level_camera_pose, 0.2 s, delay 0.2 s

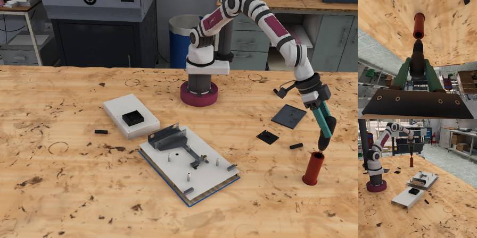R 442 598 759, 49 82 -30, 53 0 85, 37. Camera 815, 0 60 80, 100 0 0
R610649440549582470553500585037

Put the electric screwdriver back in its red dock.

R610657439549582470553500585027
